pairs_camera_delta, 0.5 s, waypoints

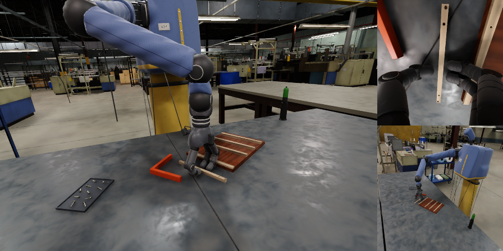R 49 168 657, 4 95 30, 66 -25 71, 25, tips 0 -24 158, 15 23 161, -15 23 161. Base. Camera 374, -6 -95 -31

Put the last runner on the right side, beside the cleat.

position x=+1 y=+3 z=+1 rotation rx=-0.1 ry=+0.0 rz=+0.0 grip=-1 thumb thumb_x=+0 thumb_y=+0 thumb_z=+0 index index_x=+0 index_y=-1 index_z=+0 middle middle_x=+0 middle_y=-1 middle_z=+0 | base forward=+0 left=+0 turn_left=+0.0
